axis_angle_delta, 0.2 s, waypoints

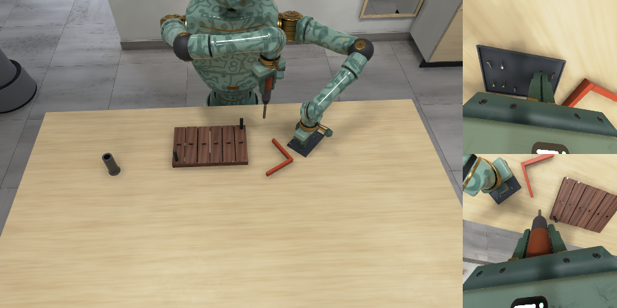R 439 119 294, 0 0 -100, 50 -87 0, 34. L 495 288 15, 0 0 -100, 71 -71 0, 2. Base. Camera 1361 -21 1190, -58 0 -82, 2 100 -1

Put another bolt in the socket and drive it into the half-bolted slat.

right position: 0.0 0.0 0.1; gripper: 0.0
left position: 0.0 0.0 0.3; gripper: 0.0
